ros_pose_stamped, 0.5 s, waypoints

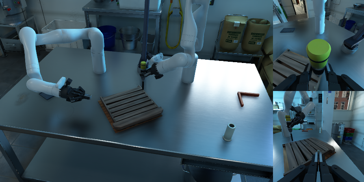R 519 -242 127, 0 99 -12, 100 0 0, 2. L 302 54 182, -41 -70 -59, -86 51 0, 31. Camera 1415 218 914, -78 -15 -61, -19 98 0
right_pose: {position: {x: 0.5193, y: -0.2424, z: 0.1269}, orientation: {x: -0.528, y: -0.528, z: -0.472, w: 0.469}}
right_gripper: {position: 0.0016}
left_pose: {position: {x: 0.3020, y: 0.0538, z: 0.1816}, orientation: {x: 0.440, y: -0.775, z: 0.225, w: 0.394}}
left_gripper: {position: 0.0314}

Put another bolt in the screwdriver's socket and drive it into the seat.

right_pose: {position: {x: 0.5194, y: -0.2424, z: 0.1269}, orientation: {x: -0.528, y: -0.527, z: -0.470, w: 0.471}}
right_gripper: {position: 0.0000}
left_pose: {position: {x: 0.3132, y: 0.0416, z: 0.2254}, orientation: {x: 0.444, y: -0.772, z: 0.227, w: 0.394}}
left_gripper: {position: 0.0004}
